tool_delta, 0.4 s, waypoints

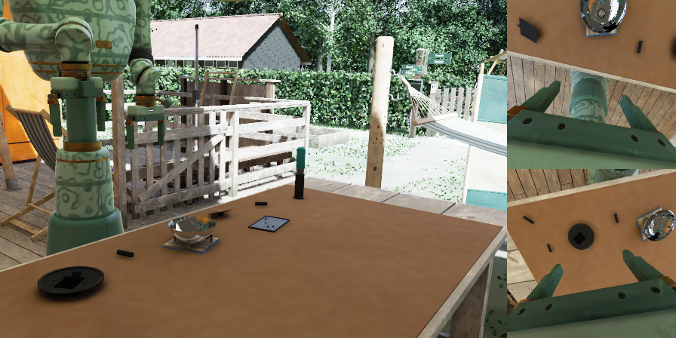R -408 144 1115, 2 100 1, 56 -2 83, 110. L -335 232 1484, 0 100 0, -60 0 -80, 110. Base. Camera 522, 1 20 98, 100 -3 0

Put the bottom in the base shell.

R491462495502501446500 L500499500500500501500 B500500500
